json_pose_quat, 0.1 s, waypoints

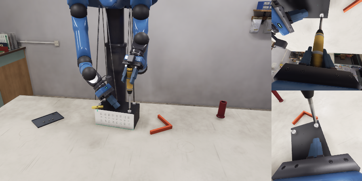R 574 141 115, 20 69 -70, 96 -27 1, 0. L 618 208 277, 59 -22 -77, 35 94 0, 34. Base. Camera 1505 341 609, -91 -10 -39, -11 99 1
{"right": {"position": [0.574, 0.141, 0.115], "rotation": [0.230, -0.733, -0.560, -0.310], "gripper": 0.000}, "left": {"position": [0.618, 0.208, 0.277], "rotation": [0.332, 0.165, 0.927, -0.060], "gripper": 0.034}, "base": [0.000, 0.000, 0.000]}

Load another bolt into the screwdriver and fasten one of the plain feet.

{"right": {"position": [0.574, 0.141, 0.111], "rotation": [0.229, -0.734, -0.560, -0.308]}, "left": {"position": [0.617, 0.207, 0.272], "rotation": [0.331, 0.168, 0.926, -0.062], "gripper": 0.024}}
